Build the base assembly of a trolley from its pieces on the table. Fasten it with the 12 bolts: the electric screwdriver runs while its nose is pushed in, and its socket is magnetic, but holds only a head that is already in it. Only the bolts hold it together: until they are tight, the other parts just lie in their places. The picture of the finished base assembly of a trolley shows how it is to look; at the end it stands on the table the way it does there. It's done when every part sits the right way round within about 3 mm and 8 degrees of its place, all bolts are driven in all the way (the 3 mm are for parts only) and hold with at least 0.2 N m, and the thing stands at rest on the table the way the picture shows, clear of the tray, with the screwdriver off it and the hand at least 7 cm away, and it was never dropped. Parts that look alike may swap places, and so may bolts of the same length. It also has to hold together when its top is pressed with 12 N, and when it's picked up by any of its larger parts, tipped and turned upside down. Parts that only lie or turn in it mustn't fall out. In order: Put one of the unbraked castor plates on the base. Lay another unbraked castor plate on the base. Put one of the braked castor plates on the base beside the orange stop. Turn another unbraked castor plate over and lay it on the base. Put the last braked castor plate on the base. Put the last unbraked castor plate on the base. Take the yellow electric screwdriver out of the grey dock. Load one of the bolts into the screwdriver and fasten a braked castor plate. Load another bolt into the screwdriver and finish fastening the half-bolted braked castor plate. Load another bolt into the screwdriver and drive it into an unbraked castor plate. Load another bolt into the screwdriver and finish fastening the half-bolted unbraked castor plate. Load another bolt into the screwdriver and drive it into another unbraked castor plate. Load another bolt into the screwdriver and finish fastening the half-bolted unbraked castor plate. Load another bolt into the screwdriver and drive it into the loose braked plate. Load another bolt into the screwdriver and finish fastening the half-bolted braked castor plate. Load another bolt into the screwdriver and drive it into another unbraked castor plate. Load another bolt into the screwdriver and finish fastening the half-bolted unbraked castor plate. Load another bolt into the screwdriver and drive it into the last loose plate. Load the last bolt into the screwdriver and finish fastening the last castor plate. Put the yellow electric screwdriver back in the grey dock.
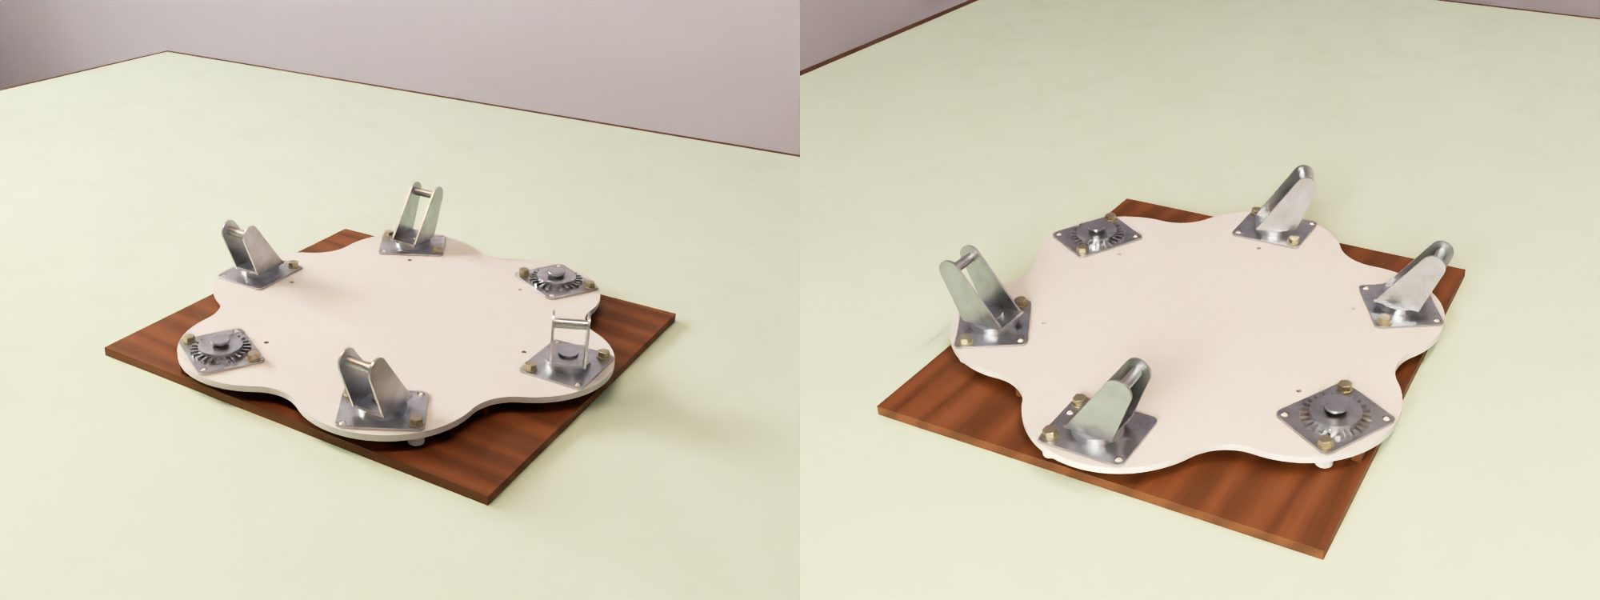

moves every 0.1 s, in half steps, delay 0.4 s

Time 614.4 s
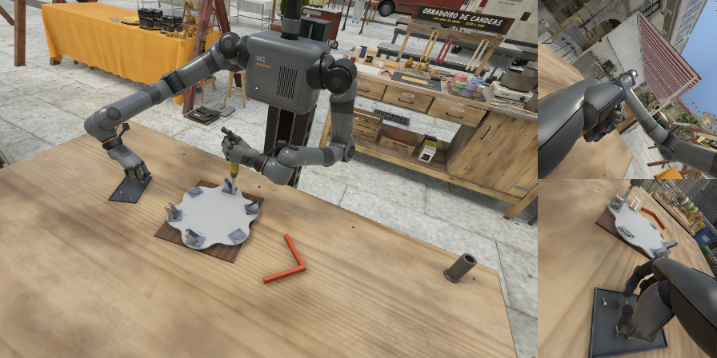C539 R396665439503600498587497450003t517532608i525560609m506544575r487540567e413606526 L478614445447485583582515555000t570407579i524461572m506462571r487466566e592637476

hold
L501508498
hold
hold
hold
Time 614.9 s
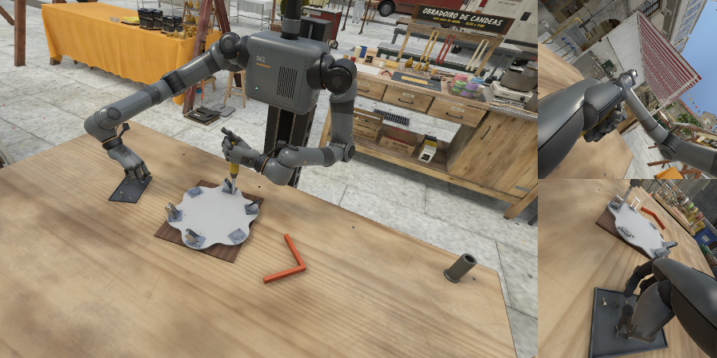C539 R396665439503600498587497450003t517532608i525560609m506544575r487540567e413606526 L478615445447485583582516555000t570407579i524461572m506462571r487466566e592637476

L501508498
hold
hold
hold
L499508498
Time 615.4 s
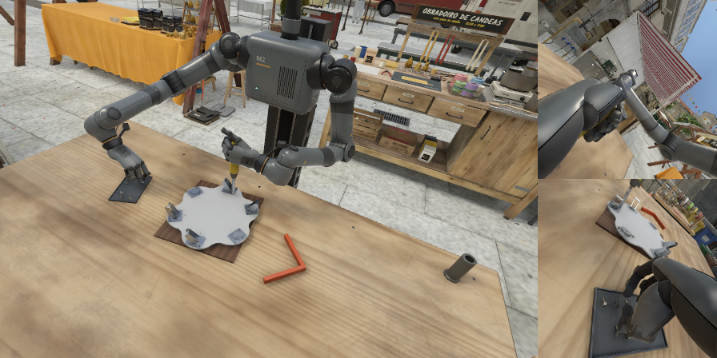C539 R396665439503600498587497450003t517532608i525560609m506544575r487540567e413606526 L479615445447485583582516555000t570407579i524461572m506462571r487466566e592637476

hold
L501508498
hold
Li500500495
hold
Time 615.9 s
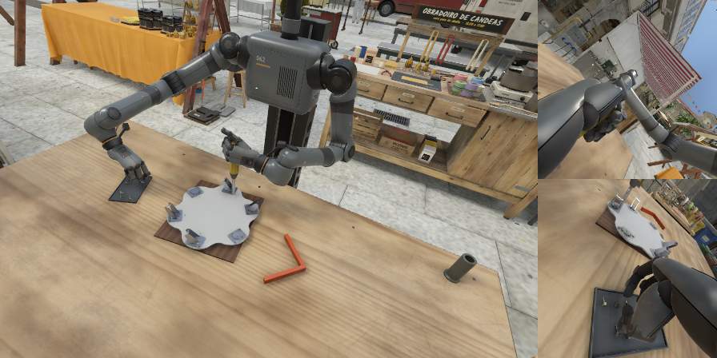C539 R396665439503600498587497450003t517532608i525560609m506544575r487540567e413606526 L478615445447485583582516555000t570407579i524461572m506462571r487466566e592637476

hold
hold
hold
hold
hold
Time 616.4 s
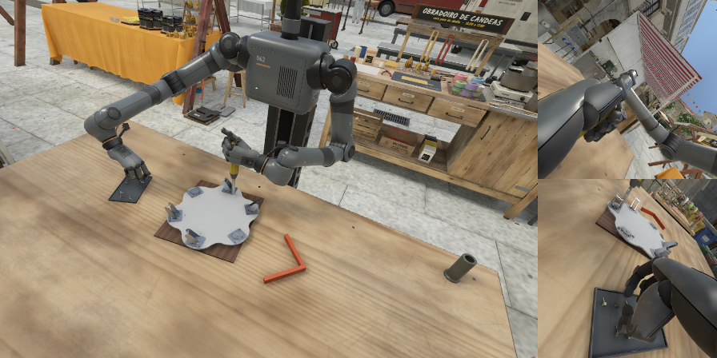C539 R396665439503600498587497450003t517532608i525560609m506544575r487540567e413606526 L478615445446485583582516555000t570407579i524461572m506462571r487466566e592637476

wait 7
R500506500
R501512502502502501500
R503516505502504501500
R503516505
R501514502
R500510500
R501510498
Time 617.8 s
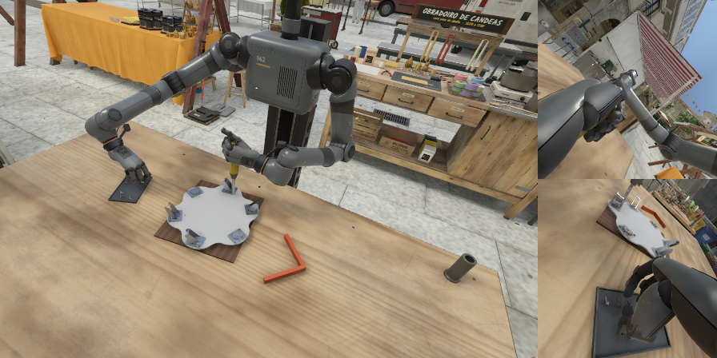C539 R397667440502600499586497449003t517532608i525560609m506544575r487540567e413606526 L478615445447485583582516555000t570407579i524461572m506462571r487466566e592637476

R501510498
R498508499
hold
hold
hold
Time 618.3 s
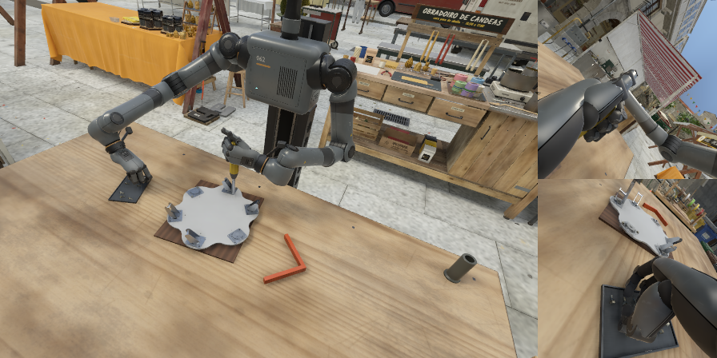C539 R397670441502600499586497449003t517532608i525560609m506544575r487540567e413607527 L478615445447485583582516555000t570407579i524461572m506462571r487466566e592637476

hold
Rt500501500i500499500
Rt500502499
Rt501504499i500497499m500500497r500500498
R501500498r500500497
Ri500498499m500500497r500500497
Rt500502499i500498499m500500497r500500497
Rm500500497r500500497
Rm500500497r500500497
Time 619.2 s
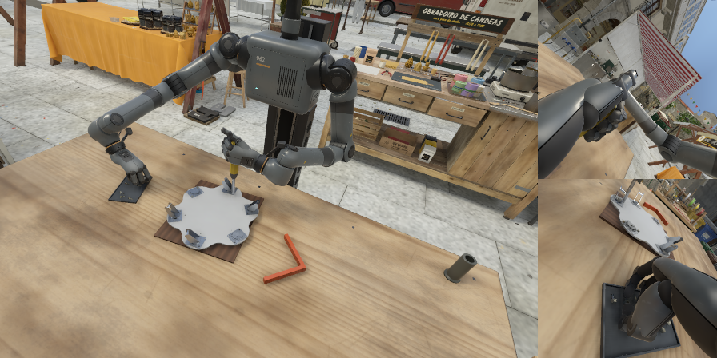C539 R397671441502600499586497448000t518535607i525558608m506544573r487540565e414608527 L478615445447485583582516555000t570407579i524461572m506462571r487466566e592637476

Rt500501500i500499500m500500497
Ri500499500m500500497r500501498
hold
Rt500501500i500499500r500501499
Ri500499500
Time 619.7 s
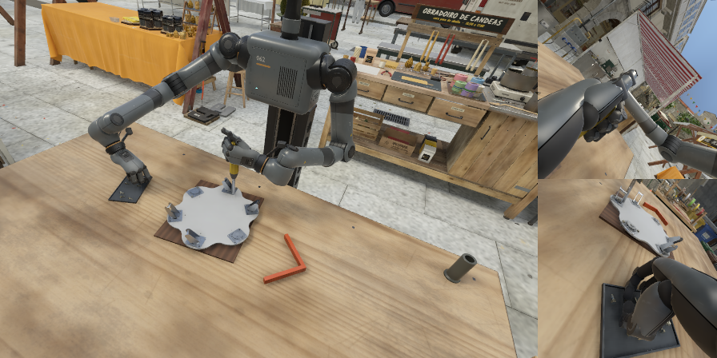C539 R397671441502600499586497448000t518537606i525556607m506544569r487540561e414608526 L478615445447485583582516555000t570407579i524461572m506462571r487466566e592637476

Rt500502500
Ri500499500
hold
Ri500498500
hold
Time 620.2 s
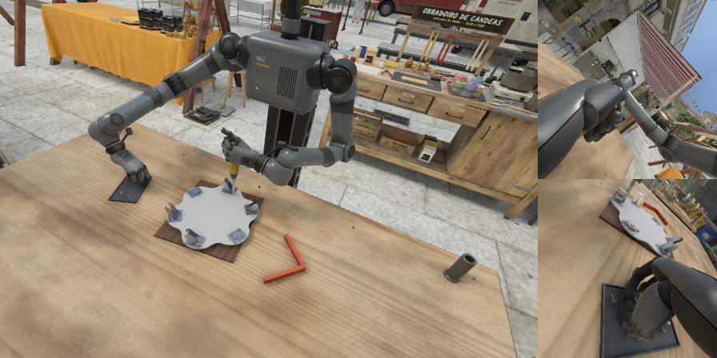C539 R397671441502600499586497448000t518539606i525554607m506544566r487542559e414608526 L478615445447485583582516555000t570407579i524461572m506462571r487466566e592637476

Rt500502499
Ri500498499
hold
hold
hold
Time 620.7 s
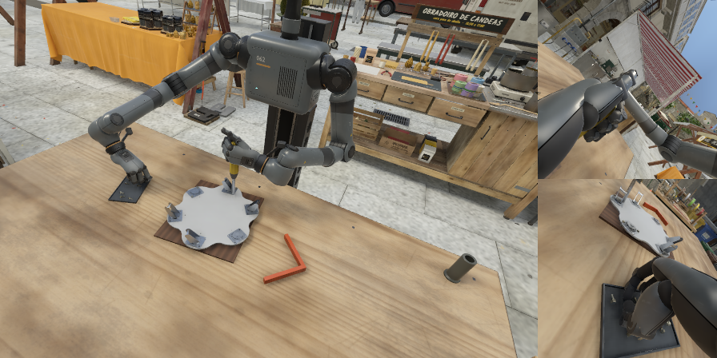C539 R397671441502600499586497448000t518539607i525554608m506544566r487542559e414608526 L478615445447485583582516555000t570407579i524461572m506462571r487466566e592637476

hold
R500494500t501502500
R500488500500502500500m500500501
R499488498500506500500r500500501
R499490496500508500500t500502499
R500494494500518500500m500500501e496496520
R500498494500528500500
R500500494500534500500m500500501r500500501
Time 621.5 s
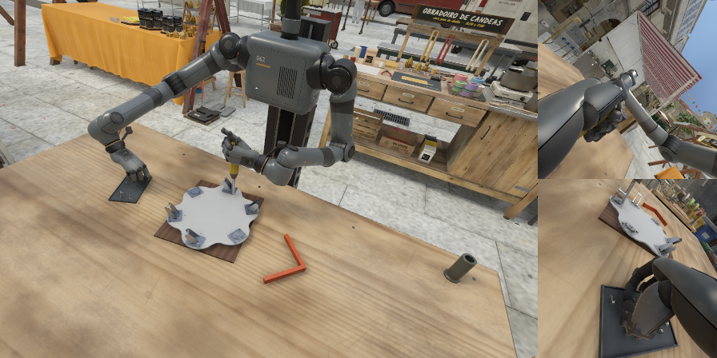C539 R397669441502600498585497448000t518539607i525554608m506544566r487542559e413607527 L478615445447485583582516555000t570407579i524461572m506462571r487466566e592637476

R499500491500536500500
R499500491500536500500
R499500489498536499500
R500502492498538499500
R500502492500536500500
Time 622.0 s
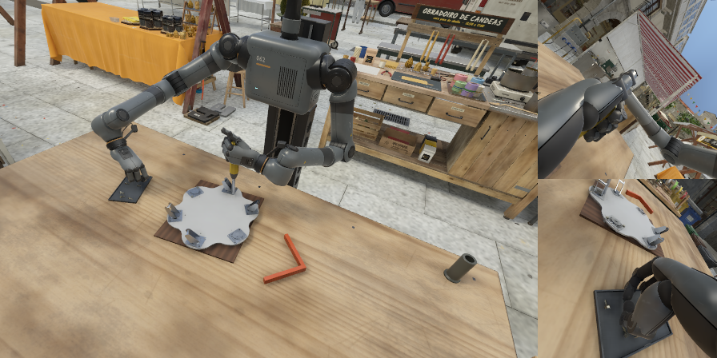C539 R397668439502600498573498431000t517539607i525554608m506544568r487542560e413608533 L478615445447485583582516555000t570407579i524461572m506462571r487466566e592637476

R500500492500536500500
R501500490500536500500m500500501
R500502492500536500500
R500502492500536500500
R499502491500538500500
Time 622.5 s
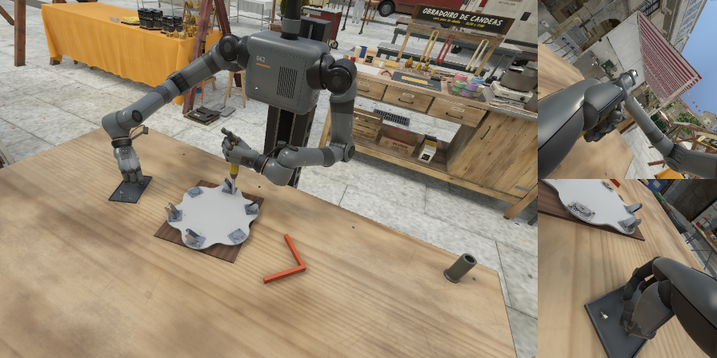C539 R397668437501600498541497409000t517539607i525554608m506544568r487542561e415610541 L478615445447486583582516555000t570407579i524461572m506462571r487466566e592637476

R499500491500536500500
R501500490499536502500
R499502489499538502500
R501502490500536500500
R499500491500536500500
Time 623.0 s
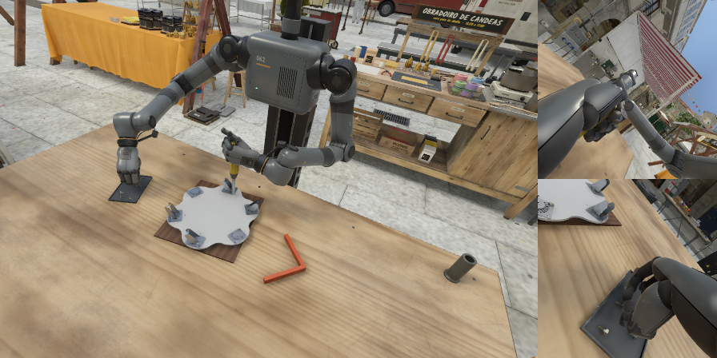C539 R396668435501600498510498401000t517539607i525554608m506544569r487542561e418613544 L478615445447485583582516555000t570407579i524461572m506462571r487466566e592637476

R499502491500536500500
R500502492500536500500
R500502492500536500500
R499502491500536500500
R499502489502538501500
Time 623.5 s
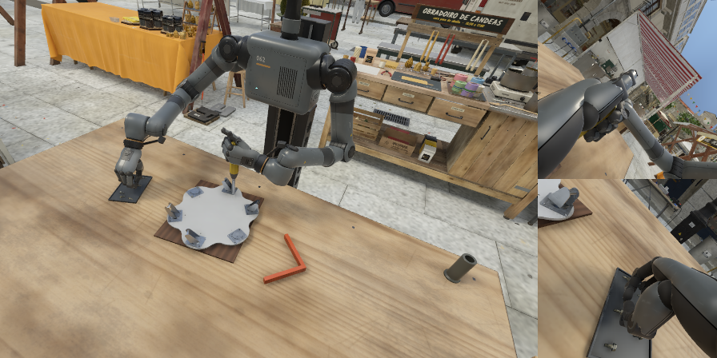C539 R396667432500600497476497403000t517539607i525554608m506544569r487542561e423619544 L478615445447485583582516555000t570407579i524461572m506462571r487466566e592637476

R501502490501536502500
R501502490499532502500
R500502492500530500500t501502499
R500506494500520500500
R499512496502510501500
